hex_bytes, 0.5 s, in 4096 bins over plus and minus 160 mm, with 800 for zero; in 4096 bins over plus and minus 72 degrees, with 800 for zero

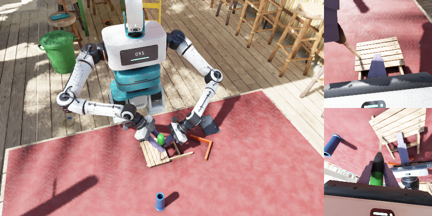R 19 1022 720, 61 77 -18, 29 0 96, 35. L 4 1147 797, -68 69 -24, -32 1 95, 0. Base. Camera 1186, 1 72 69, 100 -1 0

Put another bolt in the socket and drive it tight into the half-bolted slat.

80E800804800800800FFF800800800800800800FFB800800800
